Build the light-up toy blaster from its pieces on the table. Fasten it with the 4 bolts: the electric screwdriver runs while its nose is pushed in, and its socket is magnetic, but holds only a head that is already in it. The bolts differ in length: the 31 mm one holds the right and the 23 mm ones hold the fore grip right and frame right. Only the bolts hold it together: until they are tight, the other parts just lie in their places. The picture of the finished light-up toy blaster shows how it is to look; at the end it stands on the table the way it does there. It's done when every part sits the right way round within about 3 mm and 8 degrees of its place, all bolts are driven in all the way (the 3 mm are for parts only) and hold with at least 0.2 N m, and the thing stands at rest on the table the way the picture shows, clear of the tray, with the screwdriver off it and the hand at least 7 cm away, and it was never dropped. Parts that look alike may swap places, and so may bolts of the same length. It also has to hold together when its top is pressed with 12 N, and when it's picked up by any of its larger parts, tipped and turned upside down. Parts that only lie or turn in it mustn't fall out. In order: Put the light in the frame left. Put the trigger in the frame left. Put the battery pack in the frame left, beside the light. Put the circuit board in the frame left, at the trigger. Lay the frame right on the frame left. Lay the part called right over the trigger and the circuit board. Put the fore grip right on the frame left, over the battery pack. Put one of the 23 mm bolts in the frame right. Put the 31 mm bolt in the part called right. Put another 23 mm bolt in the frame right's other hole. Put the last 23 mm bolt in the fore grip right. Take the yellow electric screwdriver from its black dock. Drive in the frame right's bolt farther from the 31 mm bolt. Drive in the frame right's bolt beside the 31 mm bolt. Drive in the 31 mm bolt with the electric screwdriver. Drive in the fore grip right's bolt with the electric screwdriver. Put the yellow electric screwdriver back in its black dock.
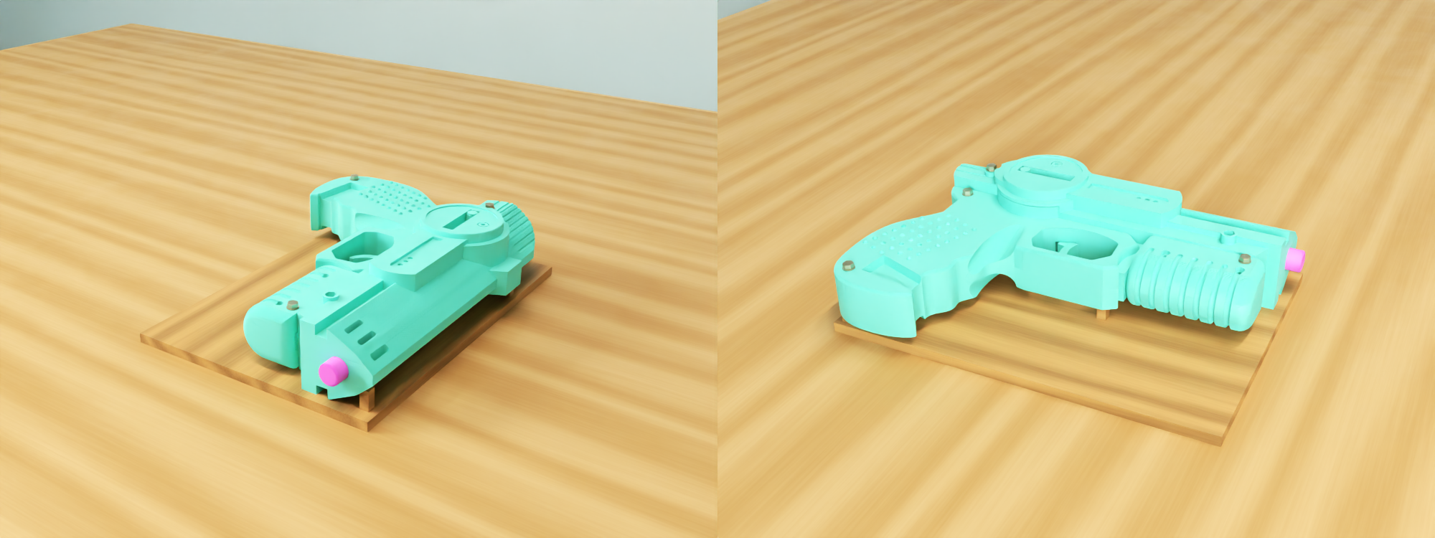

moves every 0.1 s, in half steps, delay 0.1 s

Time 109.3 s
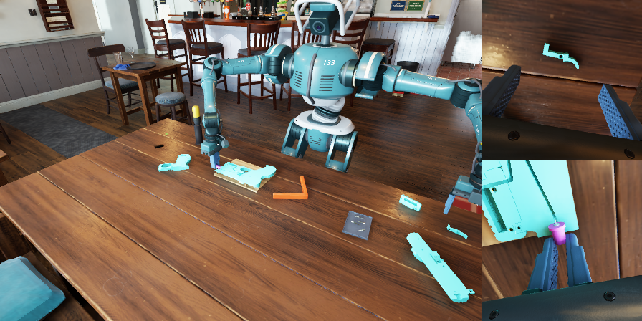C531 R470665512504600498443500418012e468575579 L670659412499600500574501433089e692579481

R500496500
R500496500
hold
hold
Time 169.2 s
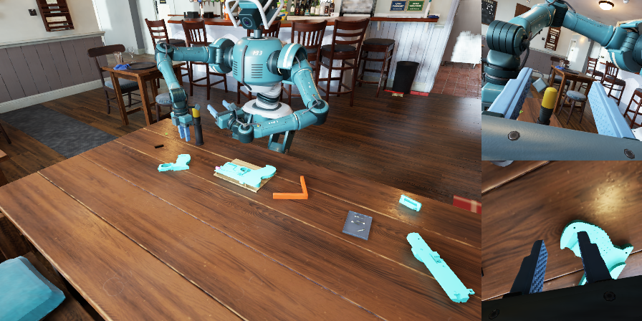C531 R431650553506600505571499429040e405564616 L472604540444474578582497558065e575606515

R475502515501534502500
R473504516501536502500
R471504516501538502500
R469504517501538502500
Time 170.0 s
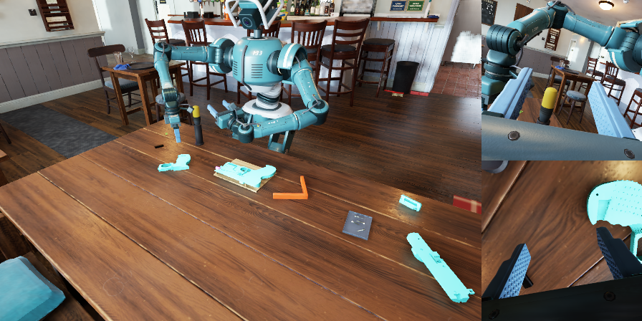C531 R420652560506600502528500404076e402564624 L472604540444474578582497558065e575606515

R471502516501538502500
R471504516500538500500e490512525
R471504516500536500500
R472504518501536502500
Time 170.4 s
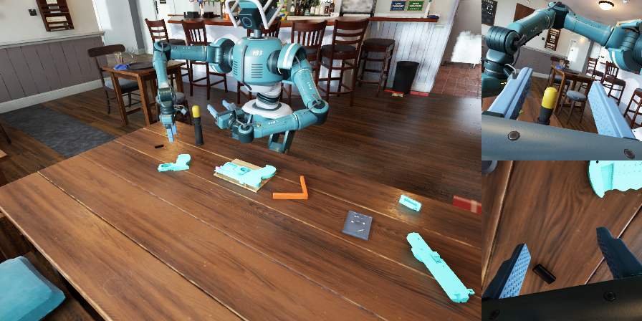C531 R414652563505600501500501400076e400563628 L472604540444474578582497558065e575606515

R471502516501536502500
R471504516501538502500
R471504516500538500500
R471504516500538500500
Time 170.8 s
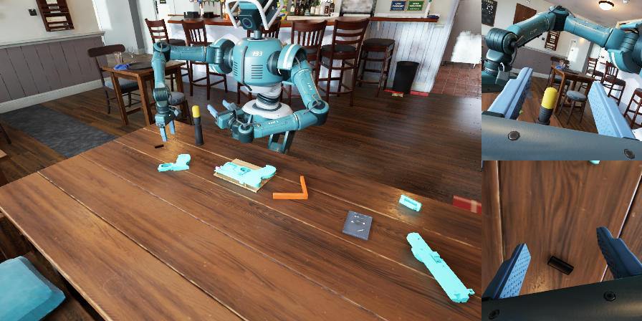C531 R407653567504600500473501404076e399564632 L472604540444474578582497558065e576606515

R471504516501538502500e493510521
R471504516501536502500e492518525
R471504516500536500500
R471504516500538500500
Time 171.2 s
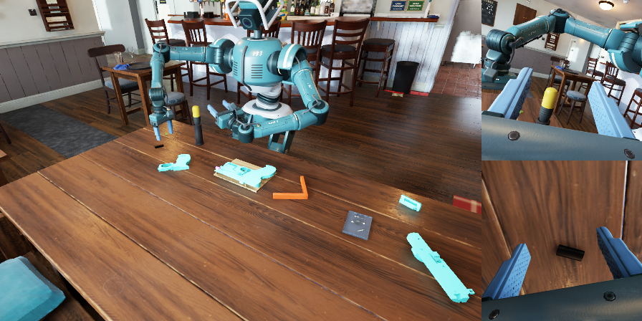C531 R401654570503600499448501415076e397566637 L472604540444474578582497558065e576606515

R471504516501538502500
R471504516501536502500
R471504516500536500500
R473504516498536501500
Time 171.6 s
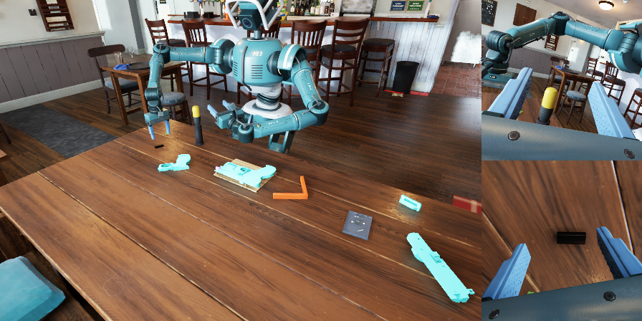C531 R395655574502600498427500432076e396568641 L472604540444474578582497558065e576606515

R475504515499532502500
R480502512501524502500
R487500506500516500500
R493500504500510500500
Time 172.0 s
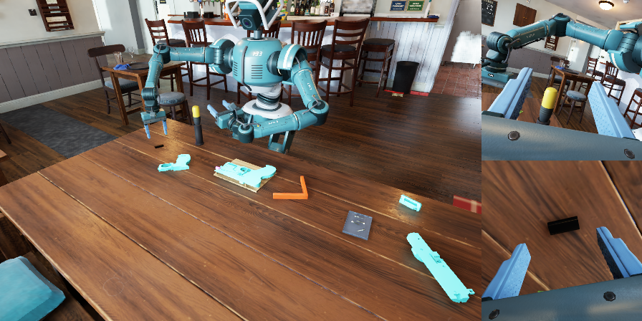C531 R390656577501600497413499450076e396568644 L472604540444474578582497558065e576606515

hold
hold
hold
hold
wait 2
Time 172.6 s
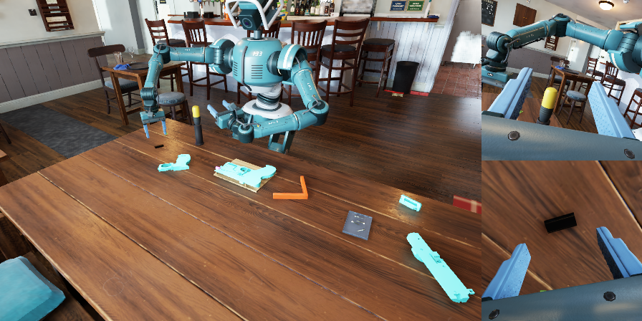C531 R389656578501600497411499454076e396568644 L472604540444474578582497558065e576606515

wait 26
R500500500500500500479
R499508498500498500500
R499516498500496500500
R502530499500494500500
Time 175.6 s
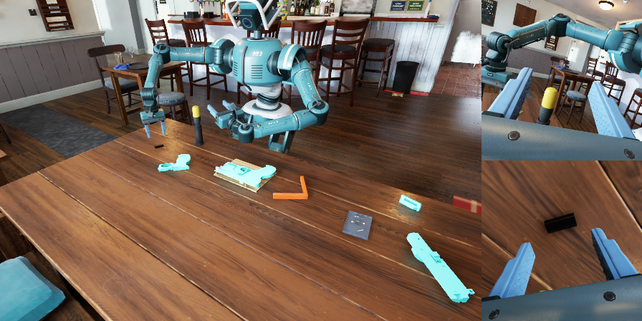C531 R389656578501600497411499454061e396568644 L472604540444474578582497558065e576606515

R502540499499494498500
R502546499499494498500
R500542500500494500500
R501532502
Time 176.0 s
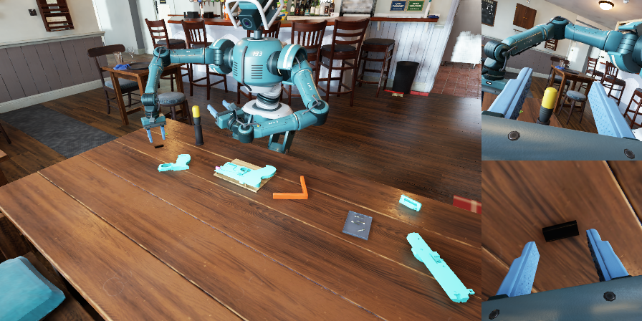C531 R389664577502600497413500450055e396572642 L472604540444474578582497558065e576606515

R500518500
R500508500
hold
hold
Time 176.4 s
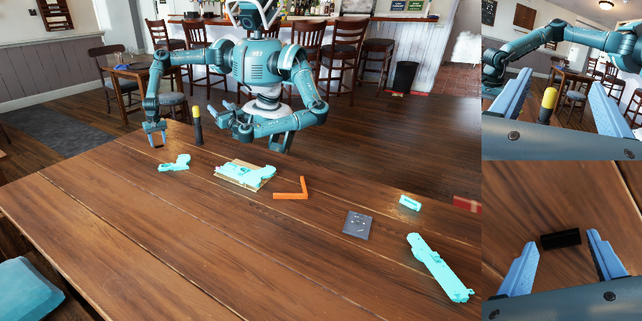C531 R389668577502600497414500449055e396575640 L472604540444474578582497558065e576606515

hold
R500500500
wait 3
R500502500
R500504500
R502506499
R502510499
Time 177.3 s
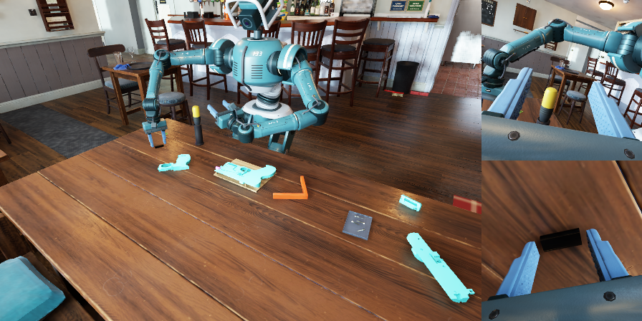C531 R389669578502600497414500449055e396575640 L472604540444474578582497558065e576606515

R500514500
R500512500
hold
R500502500500502500500
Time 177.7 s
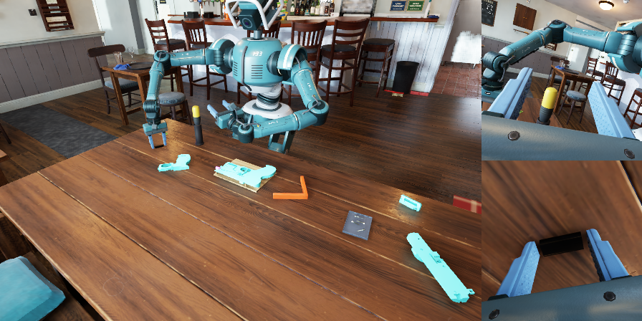C531 R389671578502600497414500449055e396576640 L472604540444474578582497558065e576606515

R500502500500502500460
R500500500500500500460
R500500500500500500460
R500500500500500500460
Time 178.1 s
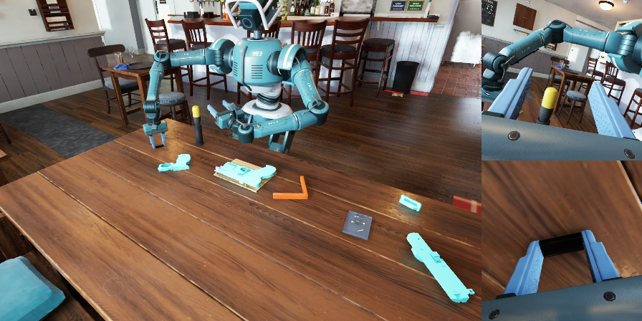C531 R389671578501600497414500449045e396576640 L472604540444474578582497558065e576606515

R500500500500500500490
R500500500500500500490
R500500500500500500490
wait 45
R500496500 L500502500499500498496
R500490500 L499506498500500494500
R501476498 L498512494501502487496
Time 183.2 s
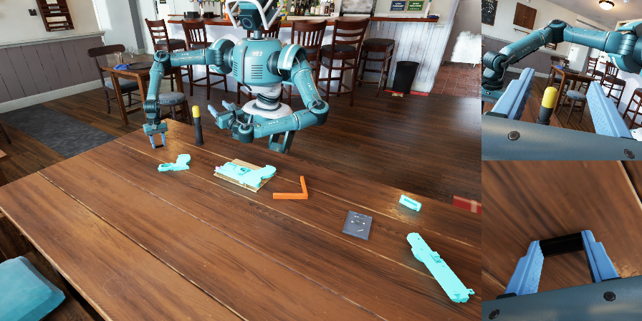C531 R389671578502600497414500449044e396576640 L472604540443474578582496558061e576606515

R503462497 L495518491501502479500
R511448495499500502500 L494524487499502473496
R520440488495500503500 L494530485499502467500
R532434481491498506500 L494532485501504465496
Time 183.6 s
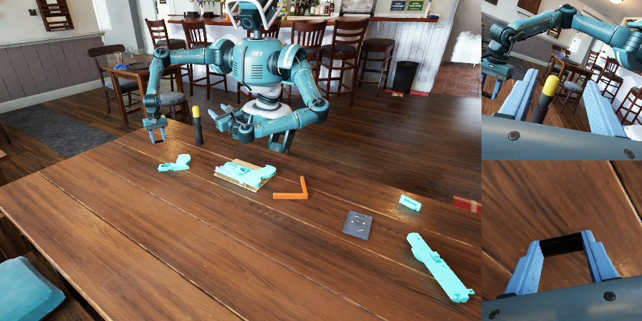C531 R391662577500600496414498449044e396573642 L471608538441483579581483557053e575604514

R543432474488498509500e503460510 L493534483500502463500
R552432469486500510500 L493534483500500463496
R557430466486500510500 L493534483500498463500
R559430465484498510500 L491534484502498462496
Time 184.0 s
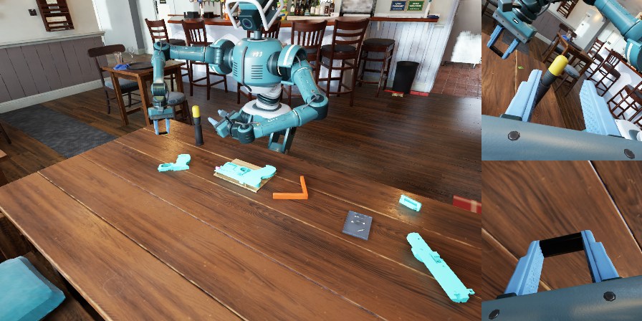C531 R400648571494599487415488449044e396565644 L470616535440499580573461555045e574600512

R559432465484498510500 L491532484502498462500
R561432465484500510500 L493534481500496463496
R562434462485500512500 L493532481500494463500
R565442464485498512500e514462467 L492532488501494465496
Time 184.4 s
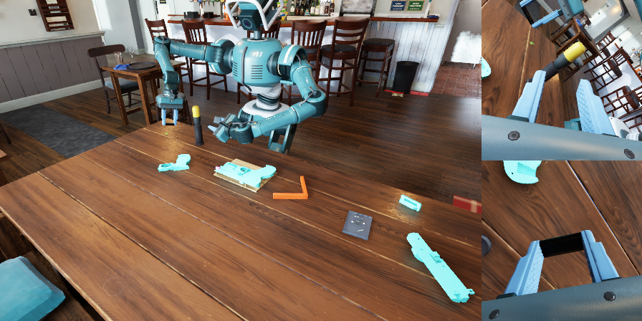C531 R413633564486596476416475451044e398558643 L468623531440515578559442556037e571595510

R568452461483498513500 L488530495500494469500
R571464458481498513500 L485528504500496477497
R575478457479500514500 L483522513500496485500
R577492456479500514500 L482516519500498492500
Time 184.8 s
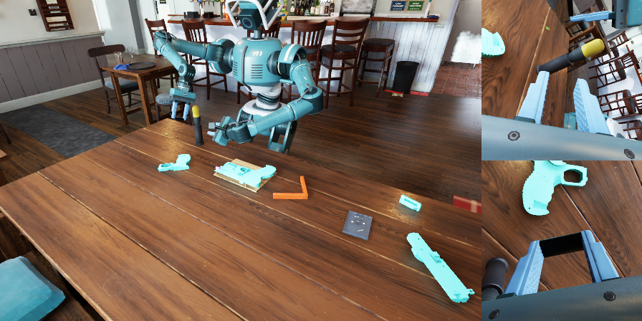C531 R428624556476590463420461454044e401551634 L466630530441527576544431558030e568592509

R579506456479498516500 L486510518
R577520456479498516500e543506406 L491506511
R577526456479498516500 L497502505
R572528460481498513500
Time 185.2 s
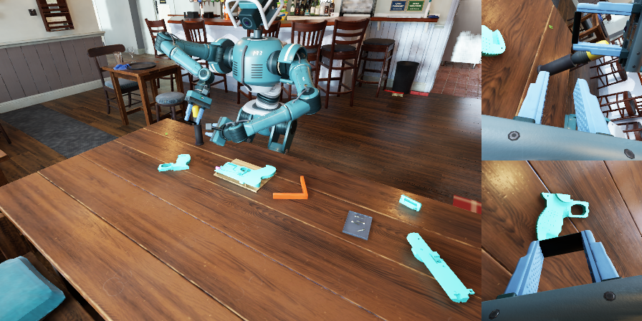C531 R444626546467580450426445461044e408551616 L463631533441528576542430558030e565592509

R561526467483500513500
R547518475486500510500
R533512483491500506500
R518508489495500503500
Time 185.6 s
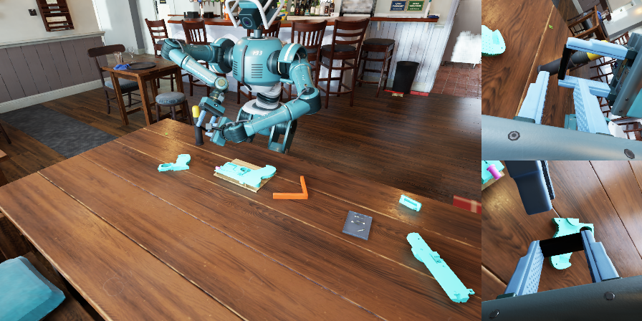C531 R457631540461571441431435467044e419557600 L463631533441528576542430558030e565592509

hold
hold
hold
hold
hold
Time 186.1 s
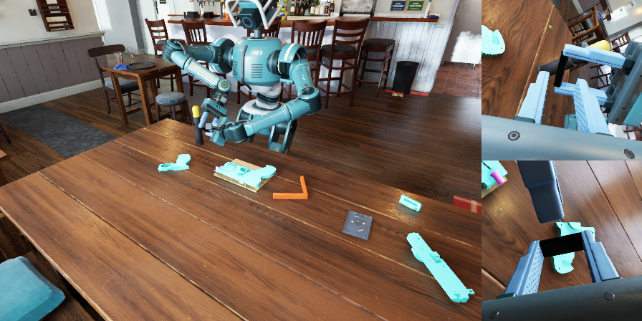C531 R458632539460570440432434468044e421558597 L463631533441528576542430558030e565592509

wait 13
L500500500500500500489
L497502505498498499500
L492504510496496499500
L486508516496496501500
L479510522496494501500
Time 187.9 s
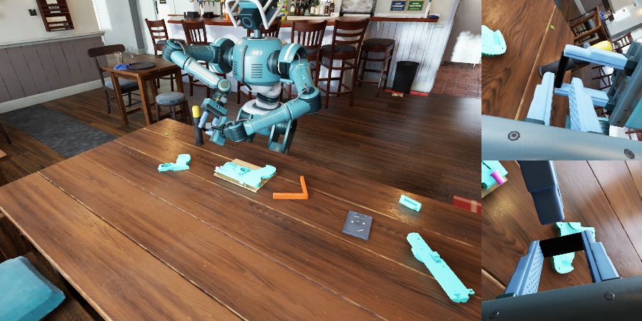C531 R458632539460570440432434468044e421558597 L463632534440530575541431560019e565591509

L478510527496496499500
L482508524
L490506515
L494504508
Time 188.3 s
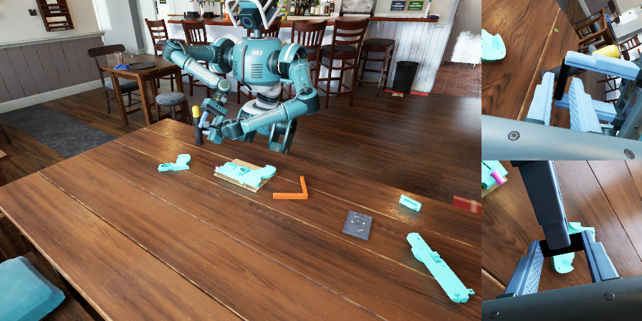C531 R458632539460570440432434468044e421558597 L458634539439532572539433563019e563592509

hold
hold
L500500500500500500481
hold
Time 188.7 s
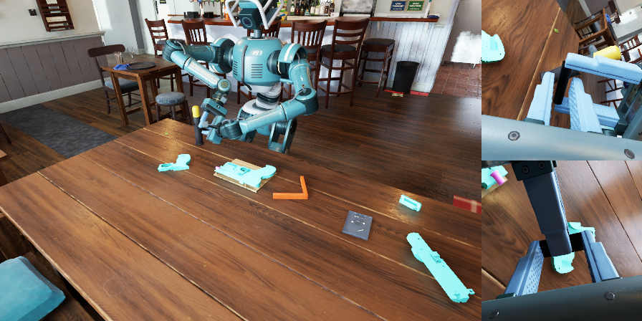C531 R458632539460570440432434468044e421558597 L458634540439532572539433563019e563592510

hold
hold
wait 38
R500498500500500500514
R500498500500500500510
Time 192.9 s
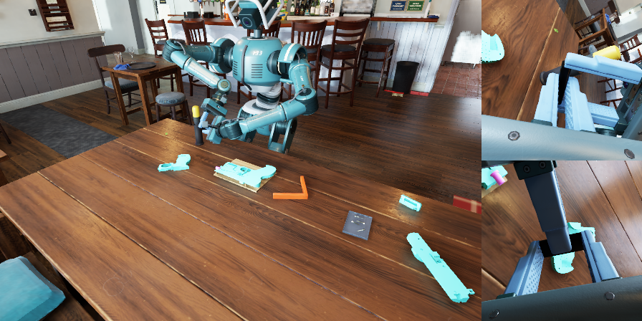C531 R458632539460570440432434468044e421558597 L458634540439532572539432562010e563593510

hold
hold
hold
R503496505
R507490511
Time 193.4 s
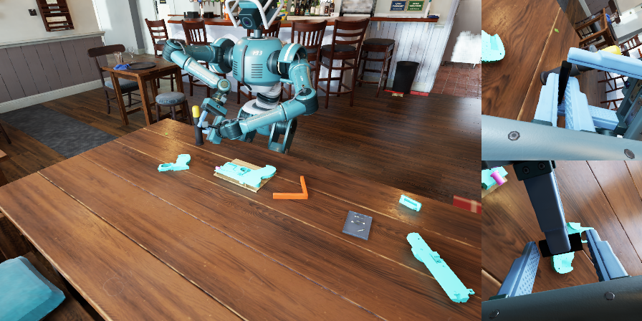C531 R458632539460570440432434468054e421558597 L458634540439532572539433563010e563592510

R512476520e503478505
R514466529502500499490 L501500498498500501500
R507458542503500497500 L505504495494500500500
R495456549504502493500 L509508494489502497500
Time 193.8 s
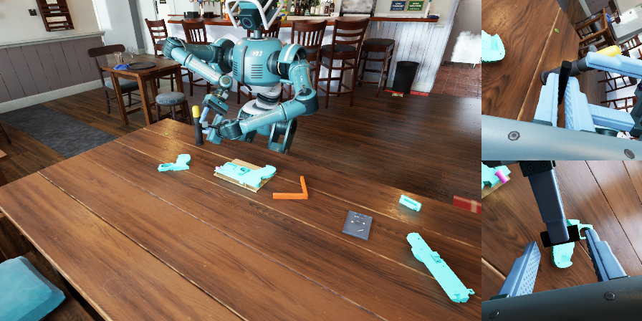C531 R461626544461570441432434468044e421553600 L458634540439532572539433563010e563592509

R472458557508506490500 L514514492481504493500
R453464563511508487500 L520518488475506490500
R439468566512508484500e437478604 L525522485468506490500
R433470566514508482500 L526524483466508489500
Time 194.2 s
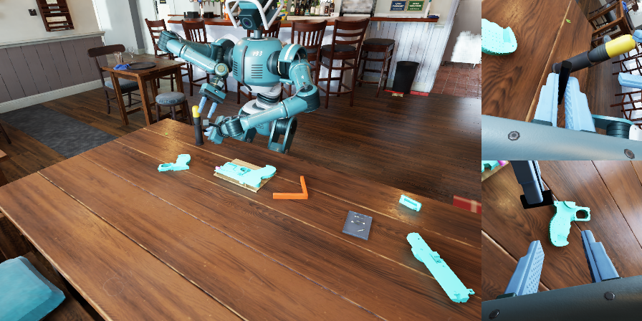C531 R455618555463575446426441467044e413548611 L461637538442543569538440570010e564588508

R431470566514510482500 L528524482466508489500
R431474568514510484500 L528524482467510486500
R430482571514510484500e468512629 L528522480467510486500
R430490571514510484500 L528520480467512486500
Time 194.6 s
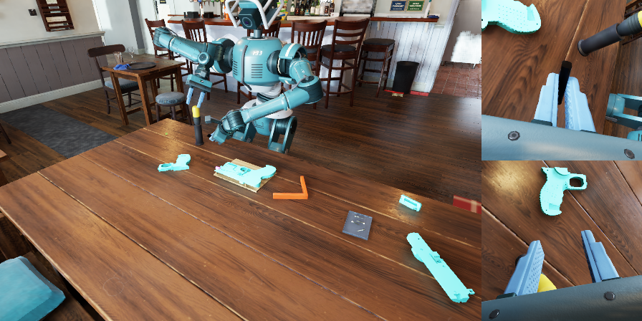C531 R439612571472585457417456467044e400548644 L467643533452566557538457582010e564577507

R430504569514510484500 L528522480467512486500
R431518568515510486500 L528522480469512486500
R433534566515510486500 L527520478469512486500
R438548562515510486500 L529520478469514484500
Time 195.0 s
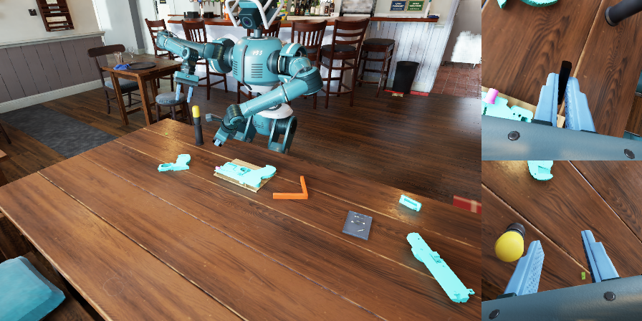C531 R426612583479592466411468469044e398555662 L473648529462581545541471586010e563571507

R441558557513508488500 L530520480469514484500
R444566552514508490500 L530520480471514483500
R446570552512508491500 L529518478471514483500
R448570551512510491500 L529518478472514481500
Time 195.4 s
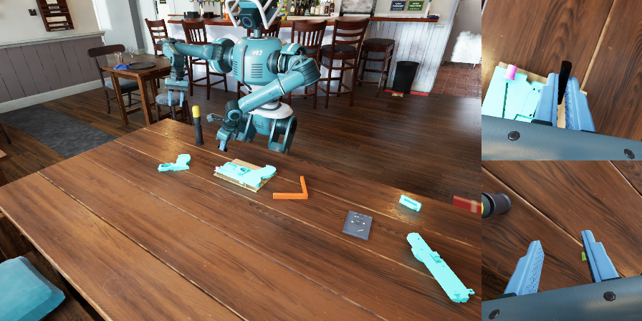C531 R413624596486596476406479472044e399565678 L479652524476593529548485587010e559564508

R446570554512510491500 L529518478472514481500
R446570554514508490500 L529518478472514481500
R446570554513508488500 L525520479476514482500e478494504
R448568551512508491500 L522524484479512485500e485512500
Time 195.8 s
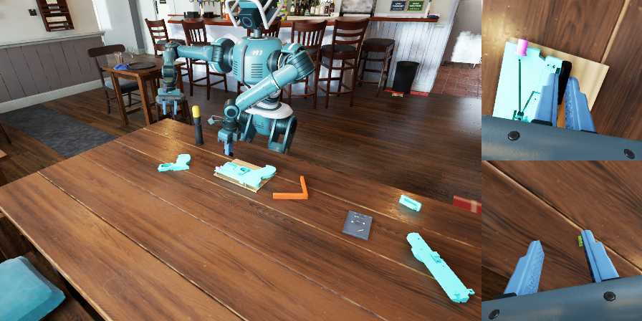C531 R402639607492599486403489477044e402571686 L486656519491599511555496583010e553558510

R451562548511508493500 L515526488485508490500e491522498
R460554542511506493500 L511526495492506494500
R469540531509506494500 L504522499497502497500e497522497
R480524518 L502516499498500499500
